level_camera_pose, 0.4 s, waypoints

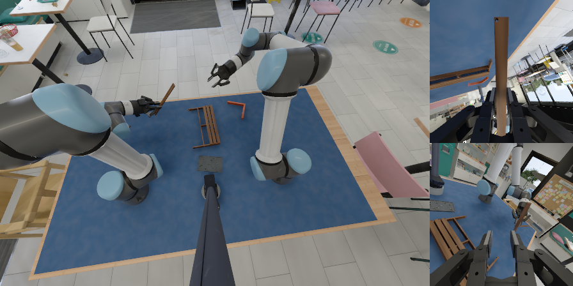R -10 585 668, -75 19 -64, -63 -53 58, 32. L -349 682 577, 66 52 54, -43 -33 84, 18. Camera 843, 0 90 43, 100 0 0
R498646417425519436437447558032 L413671394566552554457467584018

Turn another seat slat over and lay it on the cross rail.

R492642416423500437445450567032 L442665404575525562451457576008
